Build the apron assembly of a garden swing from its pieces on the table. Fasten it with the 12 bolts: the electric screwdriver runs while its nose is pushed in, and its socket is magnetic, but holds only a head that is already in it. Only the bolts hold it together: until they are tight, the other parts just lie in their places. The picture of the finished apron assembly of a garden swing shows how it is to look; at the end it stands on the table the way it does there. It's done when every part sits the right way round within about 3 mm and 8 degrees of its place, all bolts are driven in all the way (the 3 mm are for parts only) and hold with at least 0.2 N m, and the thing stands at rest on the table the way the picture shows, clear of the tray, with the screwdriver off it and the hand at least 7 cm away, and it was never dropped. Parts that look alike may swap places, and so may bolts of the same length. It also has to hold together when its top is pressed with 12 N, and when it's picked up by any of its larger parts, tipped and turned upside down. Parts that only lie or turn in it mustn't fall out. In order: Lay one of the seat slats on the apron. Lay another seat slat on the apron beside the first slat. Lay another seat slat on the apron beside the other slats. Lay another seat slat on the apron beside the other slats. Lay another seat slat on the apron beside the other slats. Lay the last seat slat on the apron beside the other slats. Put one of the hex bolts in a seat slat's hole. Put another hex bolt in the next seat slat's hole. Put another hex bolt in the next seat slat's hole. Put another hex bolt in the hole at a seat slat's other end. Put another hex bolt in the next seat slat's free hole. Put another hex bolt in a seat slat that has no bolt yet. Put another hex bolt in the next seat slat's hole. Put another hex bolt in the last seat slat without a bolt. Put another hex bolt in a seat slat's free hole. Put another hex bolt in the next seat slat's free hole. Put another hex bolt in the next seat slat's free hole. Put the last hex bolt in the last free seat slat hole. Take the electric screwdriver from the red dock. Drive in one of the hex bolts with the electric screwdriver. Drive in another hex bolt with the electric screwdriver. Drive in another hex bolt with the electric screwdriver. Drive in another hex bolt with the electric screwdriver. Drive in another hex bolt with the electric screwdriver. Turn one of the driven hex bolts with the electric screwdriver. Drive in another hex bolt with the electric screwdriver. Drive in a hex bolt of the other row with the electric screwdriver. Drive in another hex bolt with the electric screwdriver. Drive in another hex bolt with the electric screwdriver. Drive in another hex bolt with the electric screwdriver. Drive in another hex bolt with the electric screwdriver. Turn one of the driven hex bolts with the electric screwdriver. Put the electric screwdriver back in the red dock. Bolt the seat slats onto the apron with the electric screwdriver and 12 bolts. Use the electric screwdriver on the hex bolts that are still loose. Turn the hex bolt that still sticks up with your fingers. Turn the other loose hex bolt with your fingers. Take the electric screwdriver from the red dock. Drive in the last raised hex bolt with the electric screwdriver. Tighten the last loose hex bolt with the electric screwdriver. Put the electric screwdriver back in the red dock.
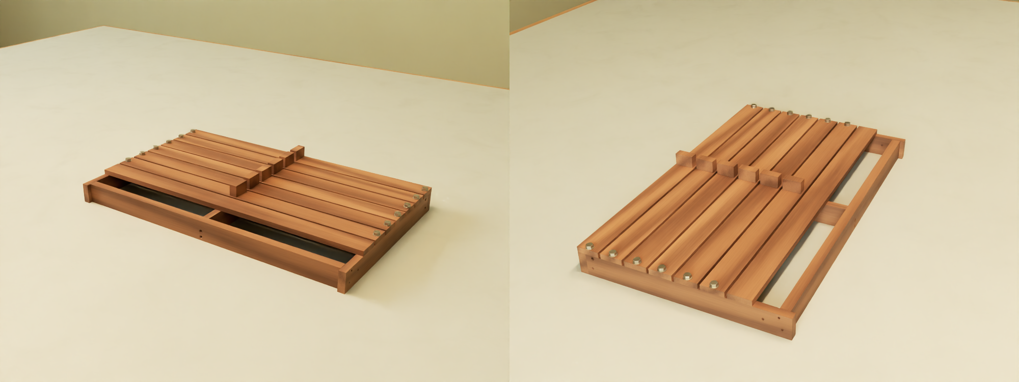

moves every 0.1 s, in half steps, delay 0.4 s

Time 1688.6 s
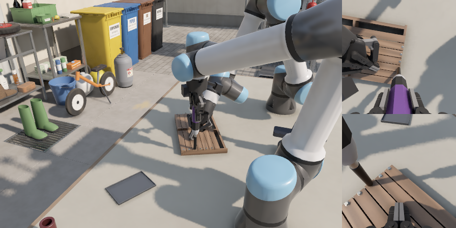C528 R520662506458577453425499566000 L523629488502600500525500403027

hold
hold
hold
hold
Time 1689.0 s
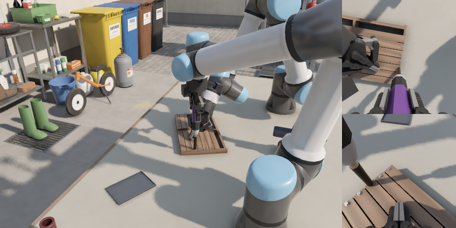C528 R520662506458578453425499566000 L522629488502600500525500403027

hold
hold
hold
hold
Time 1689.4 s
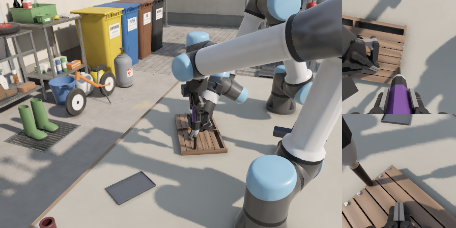C528 R520662506458578453425499566000 L523629488502600500525500403027

hold
hold
hold
hold
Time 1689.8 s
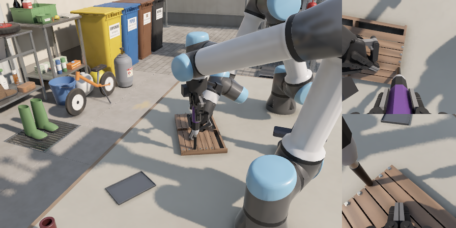C528 R520662506458578453425499566000 L523629488502600500525500403027

hold
hold
hold
hold
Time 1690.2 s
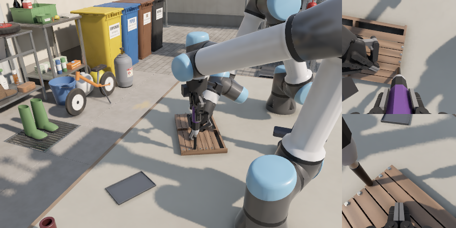C528 R520662506458578453425499566000 L523629488502600500525500403027

hold
hold
hold
hold
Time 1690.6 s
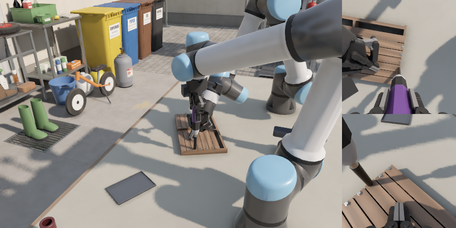C528 R520662506458578453425499566000 L523629488502600500525500403027

hold
hold
hold
hold
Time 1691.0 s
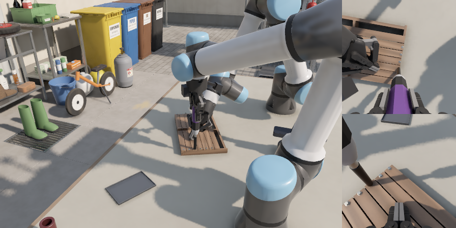C528 R520662506458578453425499566000 L523629488502600500525500403027

hold
hold
hold
hold
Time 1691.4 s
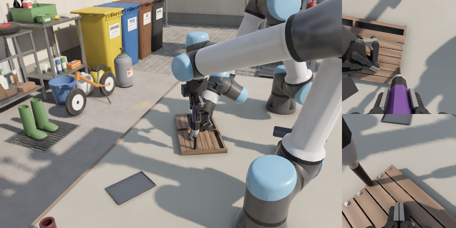C528 R520662506458578453425499566000 L523629488502600500525500403027

hold
hold
hold
hold
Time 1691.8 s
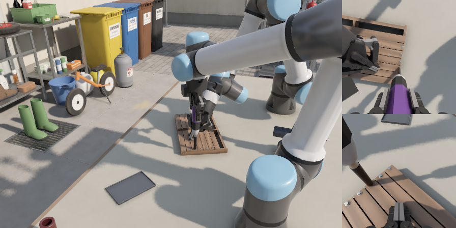C528 R520662506458578453425499566000 L523629488502600500525500403027

hold
hold
hold
hold
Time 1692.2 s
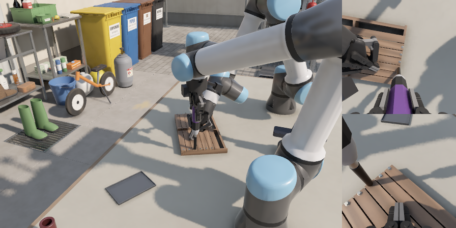C528 R520662506458578453425499566000 L523629488502600500525500403027

hold
hold
hold
hold
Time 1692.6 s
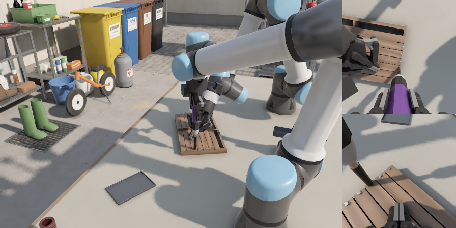C528 R520662506458578453425499566000 L523629488502600500525500403027

hold
hold
hold
hold
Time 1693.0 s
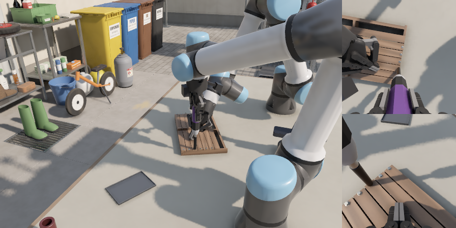C528 R520662506458577453425499566000 L523629488502600500525500403027

hold
hold
hold
hold
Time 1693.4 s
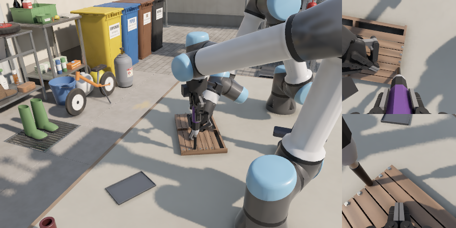C528 R520662506458578453425499566000 L523629488502600500525500403027

hold
hold
hold
hold
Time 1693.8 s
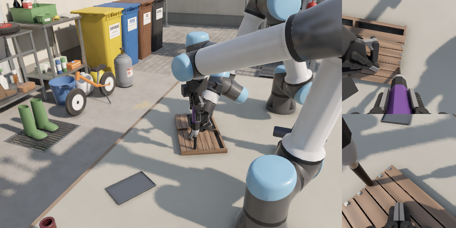C528 R520662506458578453425499566000 L523629488502600500525500403027

hold
hold
hold
hold
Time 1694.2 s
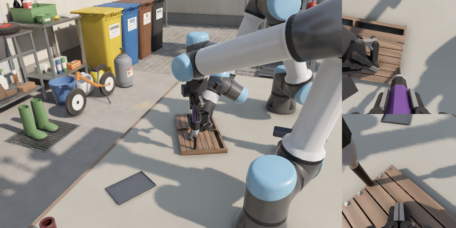C528 R520662506458578453425499566000 L523629488502600500525500403027

hold
hold
hold
L500500500
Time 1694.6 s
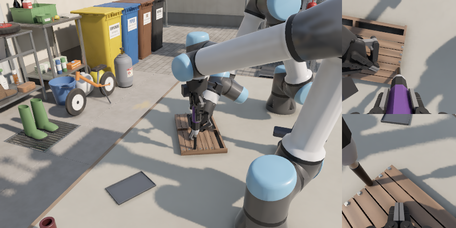C528 R520662506458578453425499566000 L523629488502600500525500403027

L502496499
L500490500
L500484500
L500478500
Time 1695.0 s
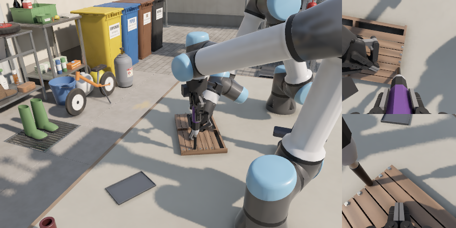C528 R520662506458578453425499566000 L523629488502600500525500403027

L498474501
L500474500
L500476500
R502540499 L498480501
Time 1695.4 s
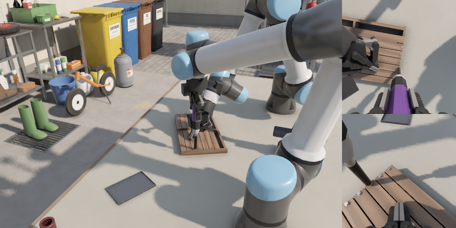C528 R520662506458578453425499566000 L523627488503600500525499403027

hold
L500498500
hold
R502538499
